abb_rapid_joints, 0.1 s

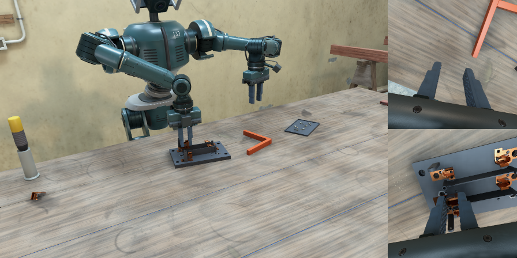R joints 103 19 -121 93 -78 63 -101, 465 -72 62, 0 0 -100, 20 98 0, 18. L joints 69 62 -65 117 -96 100 70, 399 270 139, 0 0 -100, 29 -96 0, 35. Torso joints 330. Base. Camera 1364 -434 529, -84 37 -40, 43 90 -6
T_ROB_R: MoveAbsJ [102.7,19.0,-121.1,92.6,-77.6,63.1,-101.2], vmax, fine, tool0;
T_ROB_R: g_MoveTo 18.3;
T_ROB_L: MoveAbsJ [69.3,61.7,-65.1,117.2,-95.8,100.1,69.6], vmax, fine, tool0;
T_ROB_L: g_MoveTo 35.3;
Set_torso [330.4];
Set_base [0.0,0.0,0.0];

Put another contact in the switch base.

T_ROB_R: MoveAbsJ [100.9,18.3,-121.9,91.5,-79.0,62.0,-101.4], vmax, fine, tool0;
T_ROB_R: g_MoveTo 11.1;
Set_base [0.1,0.0,0.0];
